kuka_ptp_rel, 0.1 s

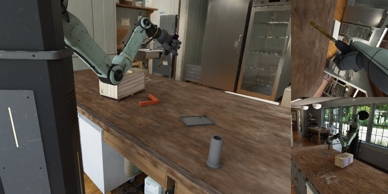R joints 38 39 100 -33 -83 -53, 523 -550 313, -41 -77 -49, 90 -41 -11, 0, tips 44 76 123, 27 50 77, 7 48 77, -14 45 71. Torso joints 561. Base. Camera -622 -312 425, 95 -3 -32, -3 -100 2

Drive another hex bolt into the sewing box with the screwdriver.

PTP_REL {A1 1.79, A2 0.19, A3 -0.39, A4 0.27, A5 -1.68, A6 1.16}
SET_ring({ring_x 1.2, ring_y -0.2, ring_z 0.9})
